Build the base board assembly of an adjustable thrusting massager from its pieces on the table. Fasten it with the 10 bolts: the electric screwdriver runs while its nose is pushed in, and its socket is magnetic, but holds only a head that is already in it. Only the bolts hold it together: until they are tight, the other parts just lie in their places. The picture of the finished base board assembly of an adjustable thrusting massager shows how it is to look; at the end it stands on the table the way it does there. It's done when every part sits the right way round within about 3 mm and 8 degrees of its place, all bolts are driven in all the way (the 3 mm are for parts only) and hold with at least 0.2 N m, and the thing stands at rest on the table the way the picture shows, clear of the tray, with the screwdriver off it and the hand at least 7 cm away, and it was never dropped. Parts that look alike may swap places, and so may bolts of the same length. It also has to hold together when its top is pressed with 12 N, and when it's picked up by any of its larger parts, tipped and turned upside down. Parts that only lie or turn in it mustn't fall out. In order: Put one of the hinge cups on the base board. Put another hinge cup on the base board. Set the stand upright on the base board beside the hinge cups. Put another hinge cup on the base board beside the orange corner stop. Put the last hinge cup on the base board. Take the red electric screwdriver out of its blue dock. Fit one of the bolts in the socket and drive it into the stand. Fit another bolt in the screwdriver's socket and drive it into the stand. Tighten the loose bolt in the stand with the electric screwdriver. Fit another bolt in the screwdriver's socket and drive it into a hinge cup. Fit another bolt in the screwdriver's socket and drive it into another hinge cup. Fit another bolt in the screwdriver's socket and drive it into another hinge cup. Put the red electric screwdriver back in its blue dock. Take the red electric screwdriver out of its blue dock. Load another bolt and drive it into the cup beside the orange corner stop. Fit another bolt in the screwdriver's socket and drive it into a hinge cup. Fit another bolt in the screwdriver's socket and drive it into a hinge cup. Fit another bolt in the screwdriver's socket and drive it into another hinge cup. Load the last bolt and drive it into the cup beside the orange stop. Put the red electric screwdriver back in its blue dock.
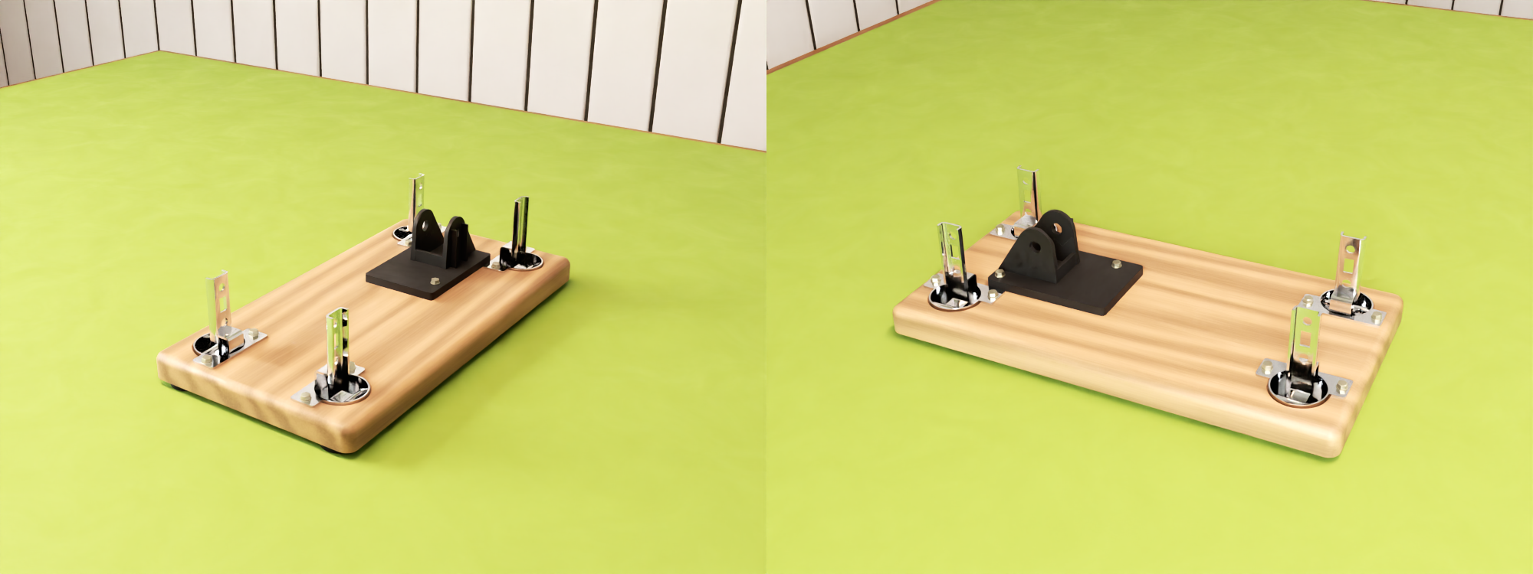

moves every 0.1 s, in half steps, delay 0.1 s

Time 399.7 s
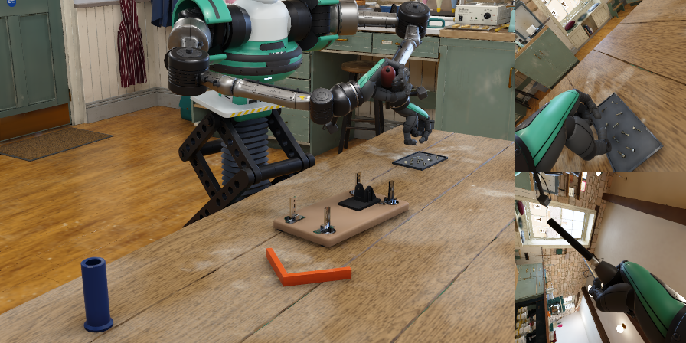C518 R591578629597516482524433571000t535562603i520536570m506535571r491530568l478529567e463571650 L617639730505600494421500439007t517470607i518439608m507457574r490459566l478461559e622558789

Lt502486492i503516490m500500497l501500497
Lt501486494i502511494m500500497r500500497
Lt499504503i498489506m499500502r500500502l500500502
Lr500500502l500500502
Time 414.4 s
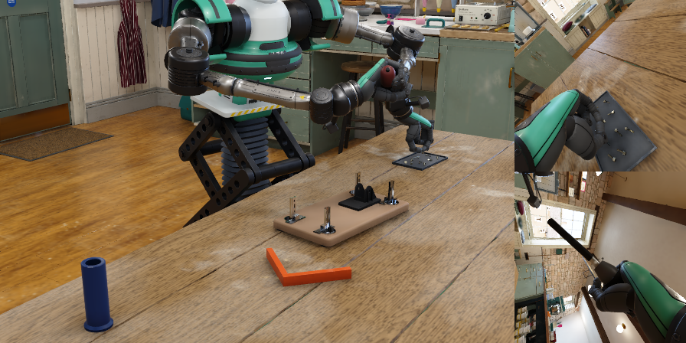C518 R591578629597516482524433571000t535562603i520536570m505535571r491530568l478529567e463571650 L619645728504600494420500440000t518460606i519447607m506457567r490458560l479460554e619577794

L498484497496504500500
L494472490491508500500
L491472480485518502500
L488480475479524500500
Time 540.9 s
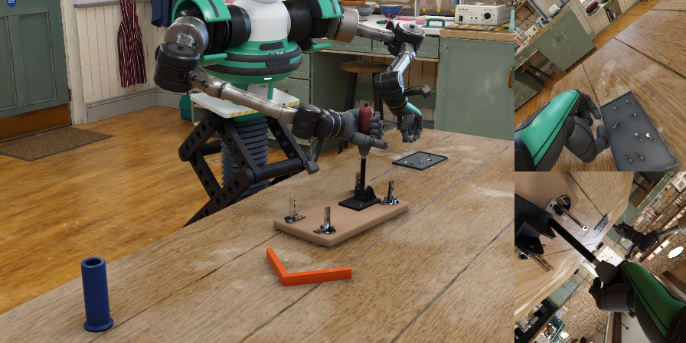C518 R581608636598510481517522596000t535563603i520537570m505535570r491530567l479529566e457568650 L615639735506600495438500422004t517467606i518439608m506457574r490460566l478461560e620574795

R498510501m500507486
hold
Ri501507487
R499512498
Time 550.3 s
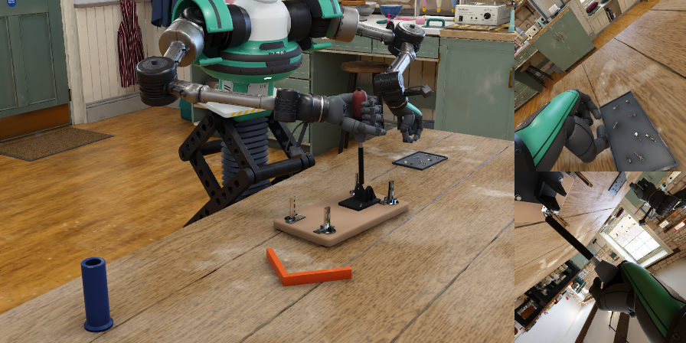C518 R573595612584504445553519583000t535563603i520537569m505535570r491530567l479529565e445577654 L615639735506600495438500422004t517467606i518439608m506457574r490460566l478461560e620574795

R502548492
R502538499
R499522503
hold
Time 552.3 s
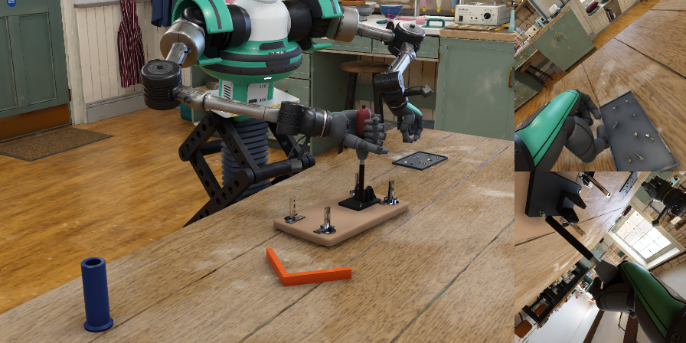C518 R574605610581508442556521581000t535563603i520537569m505535570r491530567l479529565e447579654 L615639735506600495438500422004t517467606i518439608m506457574r490460566l478461560e620574795

R500506500
R500502500
R498502501
R498502501
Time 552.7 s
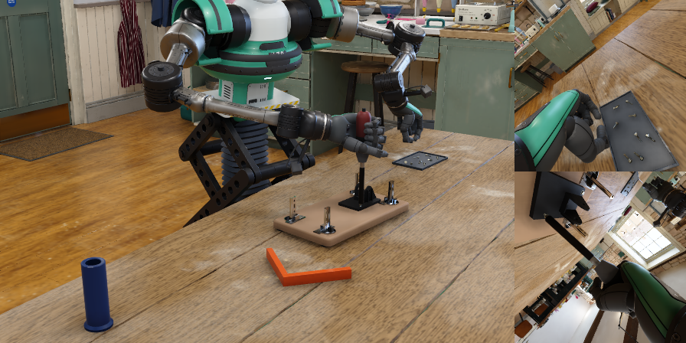C518 R574606610581508442556521581000t535563603i520537569m505535570r491530567l479529565e448580654 L615639735506600495438500422004t517467606i518439608m506457574r490460566l478461560e620574795

R500502500
R500502500r498510483
hold
hold
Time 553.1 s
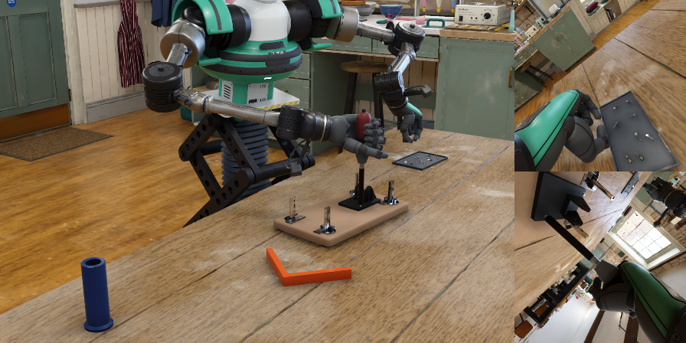C518 R574607610581508442555521581000t535563603i520537569m505535570r491530567l479529565e448581654 L615639735506600495438500422004t517467606i518439608m506457574r490460566l478461560e620574795

hold
hold
hold
hold
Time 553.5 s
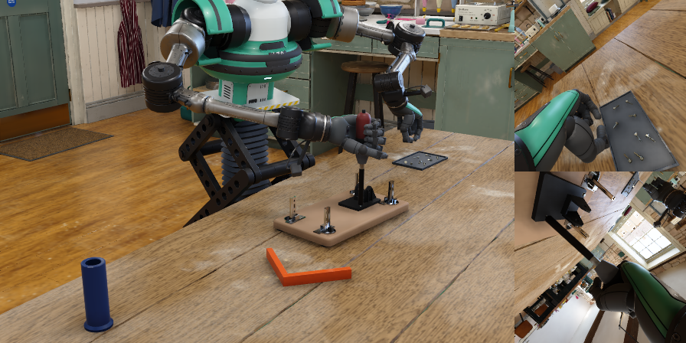C518 R574607610581508442556521581000t535563603i520537569m505535570r491530567l479529565e448581654 L615639735506600495438500422004t517467606i518439608m506457574r490460566l478461560e620574795

Rr499510483
R500504500
R500510500
R498514501
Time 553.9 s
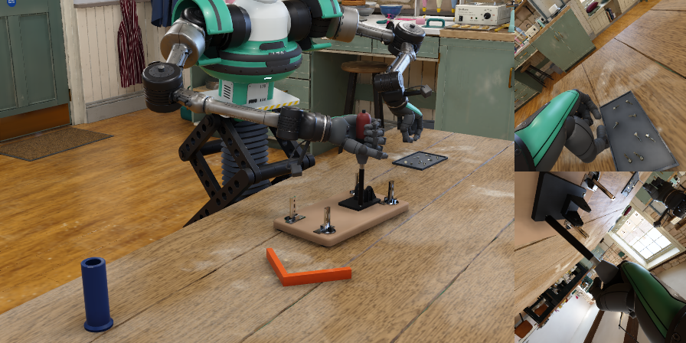C518 R574607610581508442556520581000t535563603i520537569m505535570r491530567l479529565e448581654 L615639735506600495438500422004t517467606i518439608m506457574r490460566l478461560e620574795

R500516500
hold
R498512501497500499500
Ri501507486
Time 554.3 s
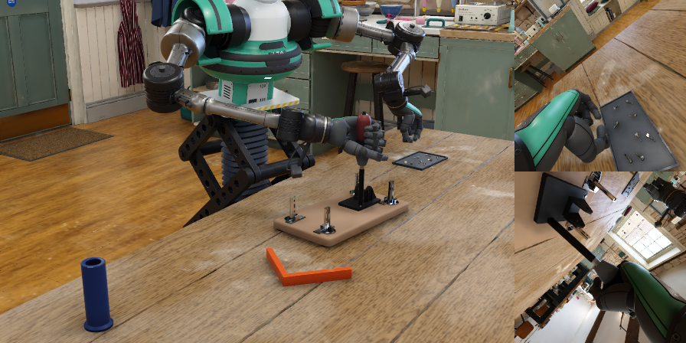C518 R574608610581509442555521581000t535563603i520537569m505535570r491530567l479529565e448581654 L615639735506600495438500422004t517467606i518439608m506457574r490460566l478461560e619574795

R498512501
R500514500498500497500
hold
hold
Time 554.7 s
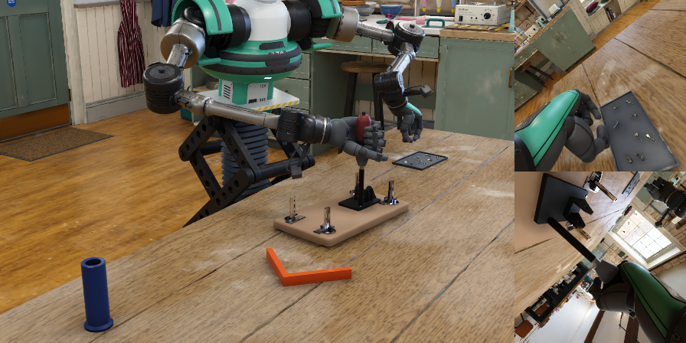C518 R574608610581508442556520580000t535563603i520537569m505535570r491530567l479529565e448582655 L615639735506600495438500422004t517467606i518439608m506457574r490460566l478461560e620574795

hold
hold
hold
hold
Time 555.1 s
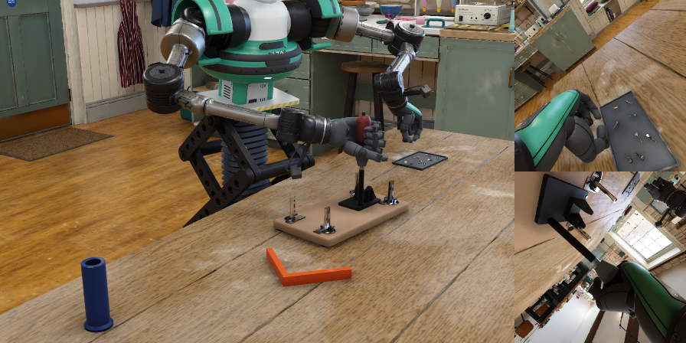C518 R574609610581508442556520580000t535563603i520537569m505535570r491530567l479529565e448582655 L615639735506600495438500422004t517467606i518439608m506457574r490460566l478461560e619574795

hold
R500512500
hold
hold
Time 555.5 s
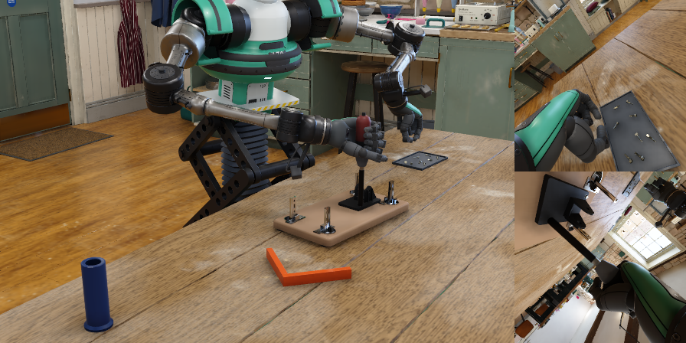C518 R574609610581508442556520580000t535563603i520537569m505535570r491530567l479529565e448582655 L615639735506600495438500422004t517467606i518439608m506457574r490460566l478461560e620574795

R501512502
hold
R498514501i501507487
hold
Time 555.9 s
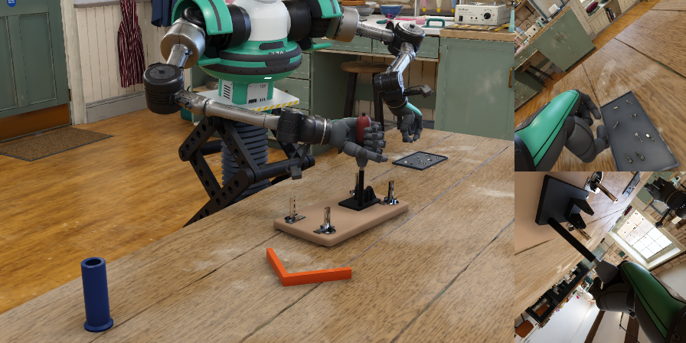C518 R574609610581508442556520580000t535563603i520537569m505535570r491530567l479529565e448582655 L615639735506600495438500422004t517467606i518439608m506457574r490460566l478461560e620574795

R500512500
hold
hold
R500514500
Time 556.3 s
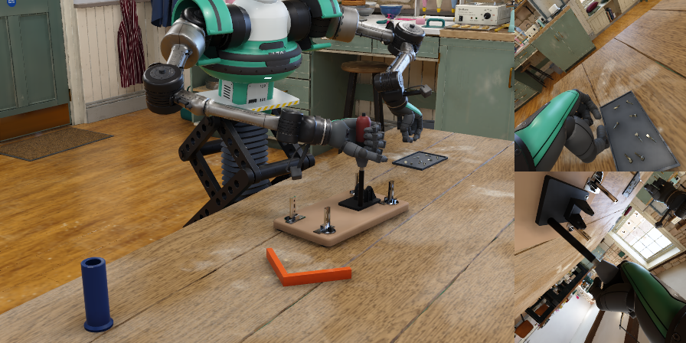C518 R574609610581508442556520581000t535563603i520537570m505535570r491530567l479529565e448582655 L615639735506600495438500422004t517467606i518439608m506457574r490460566l478461560e620574795

hold
R498512501497500499500
R500512500498500501500r499510484
R500514500
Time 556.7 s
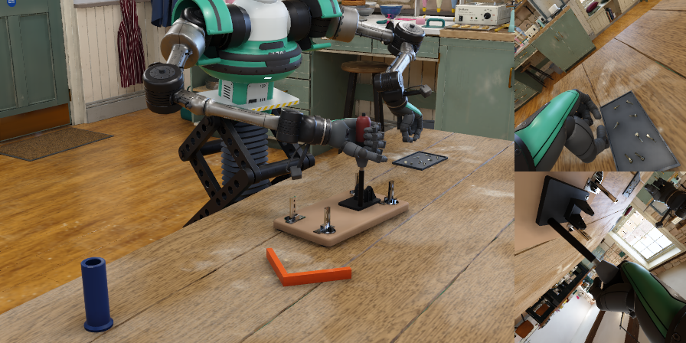C518 R574609610581508442556521580000t535563603i520537569m505535570r491530567l479529565e448582655 L615639735506600495438500422004t517467606i518439608m506457574r490460566l478461560e619574795

hold
hold
hold
R498514501
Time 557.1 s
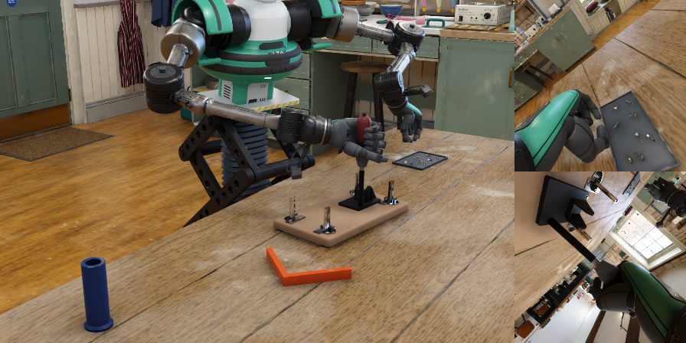C518 R574609610581509442556521580000t535563603i520537569m505535570r491530567l479529565e449582655 L615639735506600495438500422004t517467606i518439608m506457574r490460566l478461560e620574795

hold
hold
hold
Re502536515
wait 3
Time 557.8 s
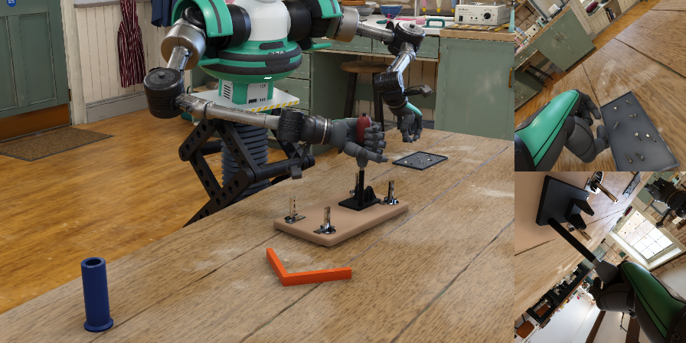C518 R574609610581509442556521580000t535563603i520537569m505535570r491530567l479529565e449585656 L615639735506600495438500422004t517467606i518439608m506457574r490460566l478461560e619574795

Rl500511483
hold
hold
R498514501500498500500
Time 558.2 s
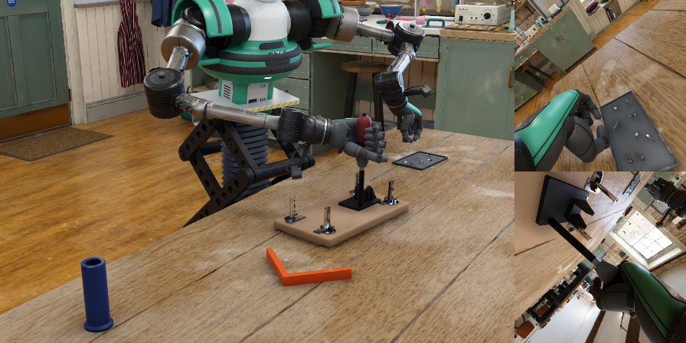C518 R574609610581509442556521580000t535563603i520537569m505535570r491530567l479529565e449585656 L615639735506600495438500422004t517467606i518439608m506457574r490460566l478461560e619574795

R502510492505498502500l499510483
R505506481514500504500
R506508474520500507500i502507487
R509514472523500508500
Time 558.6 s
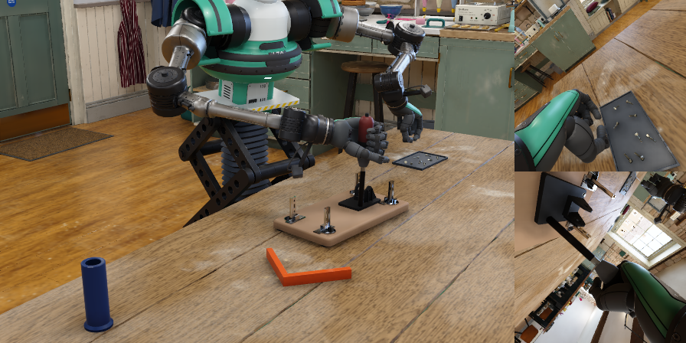C518 R575609607581515443555516582000t535563603i520537569m505535570r491530567l479529565e450584655 L615639735506600495438500422004t517467606i518439608m506457574r490460566l478461560e620574795

R510518469526500509500
R508522470526500509500i501507487
R508522473524500509500
R508520477521500509500
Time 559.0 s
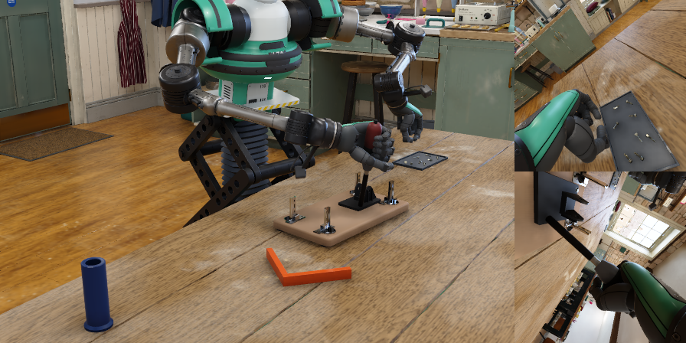C518 R577613601579530447555504584000t535563603i520537569m505535570r491530567l479529565e458581653 L615639735506600495438500422004t517467606i518439608m506457574r490460566l478461560e620574795

R503514485515500505500
R501508493
R500498496503498501500
R502488495500498500500
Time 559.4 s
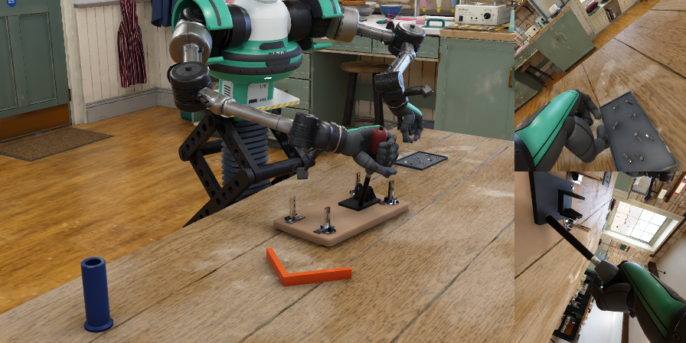C518 R578615598578538450555497584000t535563603i520537569m505535570r491530567l479529565e465580653 L615639735506600495438500422004t517467606i518439608m506457574r490460566l478461560e620574795

R501476490
R501468490498500501500
R502478495
hold
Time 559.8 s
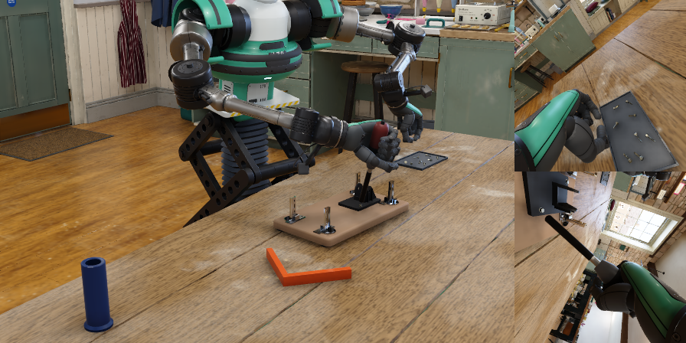C518 R578611596578537450554498584000t535563603i520537569m505535570r491530567l479529565e466579652 L615639735506600495438500422004t517467606i518439608m506457574r490460566l478461560e620574795

Ri500507487
hold
hold
hold
hold
Rl499510483
Ri501507487
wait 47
L502512499500498500500
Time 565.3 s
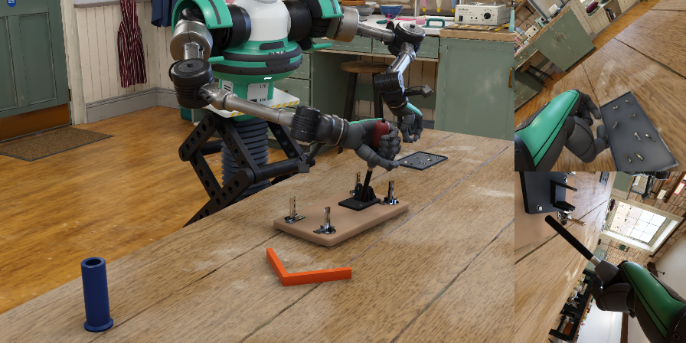C518 R578611596578537450554498584000t535563603i520537569m505535570r491530567l479529565e466578652 L615639735506600495438500422004t517467606i518439608m506457574r490460566l478461560e619574795

L506526494500496500500
Rr498510483 L508536493500494500500
L508536493
L507532496500498500500
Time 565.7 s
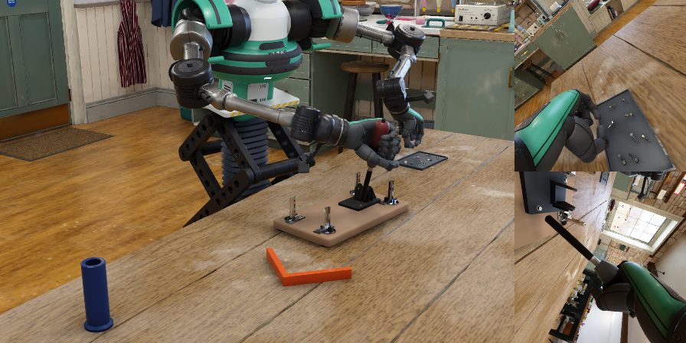C518 R578611596578537450554498584000t535563603i520537569m505535570r491530567l479529565e466578652 L616644734506600496440500420004t517467606i518439608m506457574r490460566l478461560e619576794

R498496501 L503526498
L500516500
hold
hold
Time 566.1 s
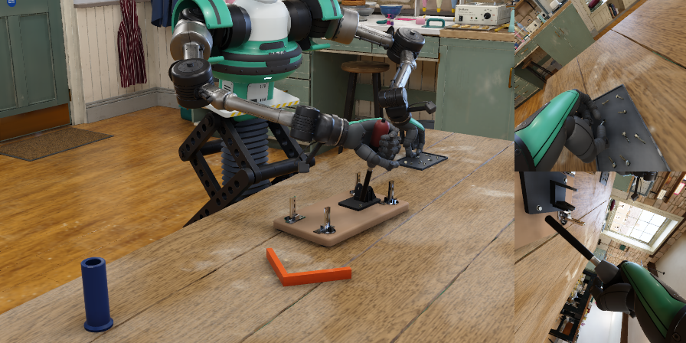C518 R578611596578537450554498584000t535563603i520537569m505535570r491530567l479529565e466578652 L617650733506600496441500420004t517467606i518439608m506457574r490460566l478461560e618578792

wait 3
Rl500511483
Rr499510484 L498502501
L498504501
L500506500
L501504502e502494496
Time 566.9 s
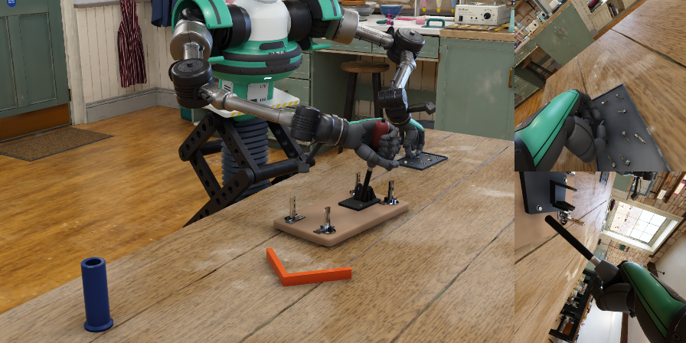C518 R578611596578537450554498584000t535563603i520537569m505535570r491530567l479529565e466578652 L617651733506600496441500420004t517467606i518439608m506457574r490460566l478461560e618578792

Rl499510483 L501504502
L500504500
L500506500
L498498501
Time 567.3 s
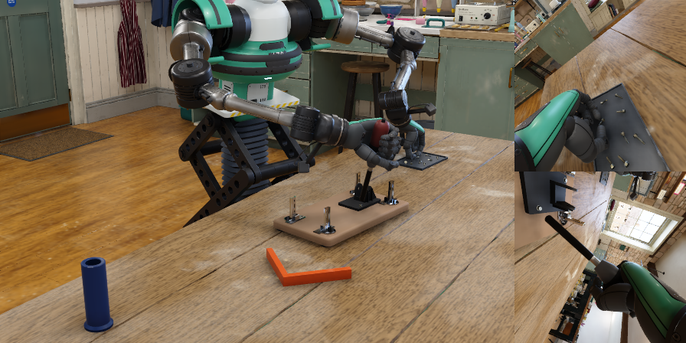C518 R578611596578537450554498584000t535563603i520537569m505535570r491530567l479529565e466578652 L617651733506600496441500420004t517467606i518439607m506457574r490460566l478461560e619577792

Lt500501501
hold
hold
hold
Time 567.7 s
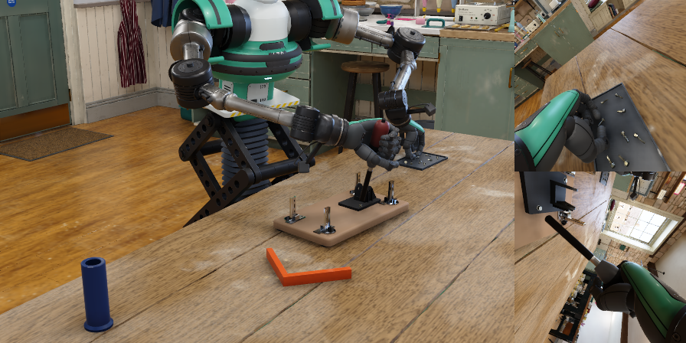C518 R578611596578537450554498584000t535563603i520537569m505535570r491530567l479529565e466578652 L617651733506600496441500420005t517467607i518439608m506457574r490460566l478461560e619577792

hold
Rm500508487 Lt500499500i500501500
Rl499510483 Lt500498499i500502499l501500499
Lt501496498i501504498m500500498r500499498l501500497
Lm501500497r500500497
L500500500t500497499m501500497r500500497l500500497
Lm500500497r500500497l500500498
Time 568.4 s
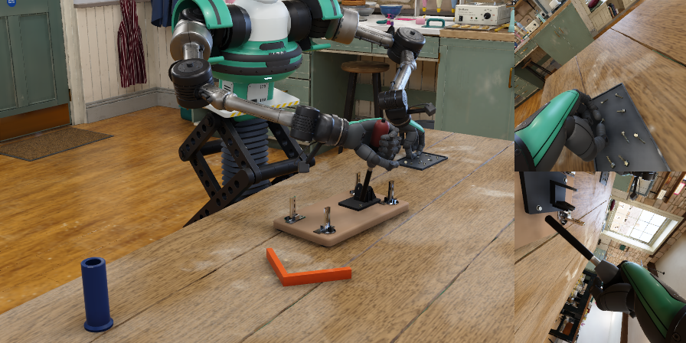C518 R578611596578537450554498584000t535563603i520537569m506535570r491530567l479529565e466578652 L617651733506600496441500420000t518464605i519442606m506457571r490460564l479461557e619577792

Li500501500m500500497r500500497l500500498
Lt500499500i500501500m500500497r500500497l500499498
Lt500499500i500502500m500500497r500499497l500499498
Lt500499500l500499498
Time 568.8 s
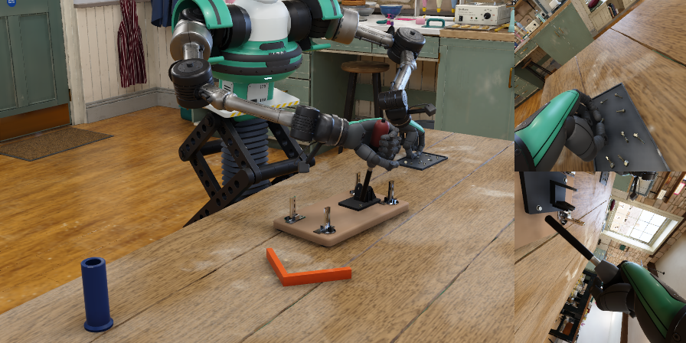C518 R578611596578537450554498584000t535563603i520537569m506535570r491530567l479529565e466578652 L617651733506600496441500420000t518462605i519444606m507457567r490460560l479460554e619577792

Lt500498500m500499498r500499498l500499498
Lt500499500r500499499
Lt500498500i500501500m500499499r500499499
Li500502500
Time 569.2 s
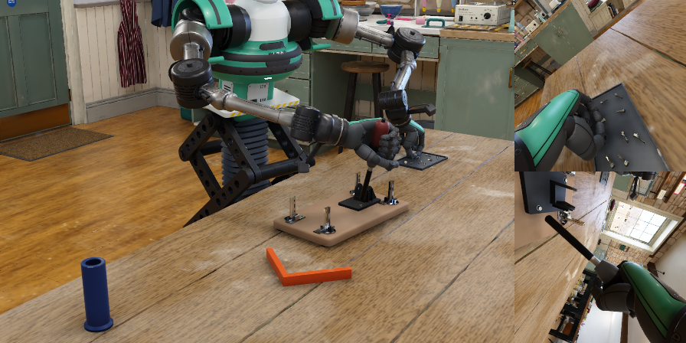C518 R578611596578537450554498584000t535563603i520537569m506535570r491530567l479529565e466578652 L617651733506600496441500420000t518461605i519445606m507456565r490458558l478459552e619577792

hold
Lt500498499i500502500
hold
hold
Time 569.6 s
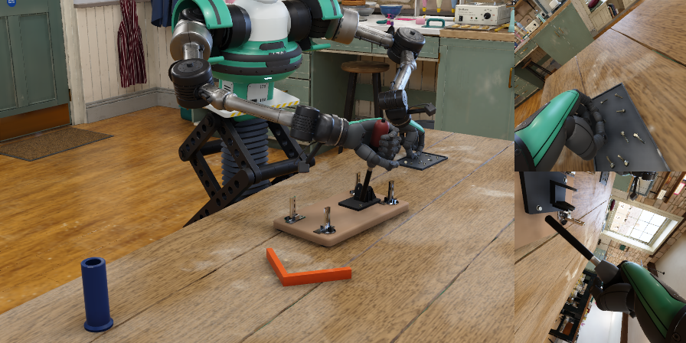C518 R578611596578537450554498584000t535563603i520537569m506535570r491530567l479529565e466578652 L617651733506600496441500420000t518460605i519446606m507456565r490458558l478459552e619577792

Lt500497499
hold
hold
hold
Li500502500
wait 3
L500500500
hold
hold
